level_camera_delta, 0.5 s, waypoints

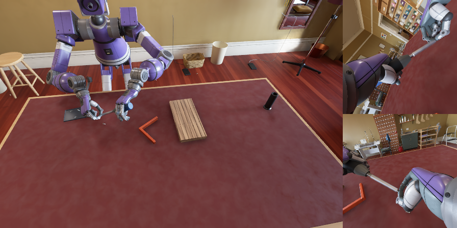R -361 701 633, 69 72 -8, -15 3 -99, 0, tips 17 41 105, 19 54 107, 7 46 63, -11 43 56. L -212 646 579, 10 86 -51, 65 33 68, 0, tips 19 -65 114, 21 -73 125, 4 -44 121, -12 -63 120. Base. Camera 789, 1 73 68, 100 -2 0

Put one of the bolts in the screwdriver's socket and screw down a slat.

R502499502529480494500t501502500i501496497m500499502r501499501 L500499500500500500500t502484489i500505499m500503499r500500500 B500500500
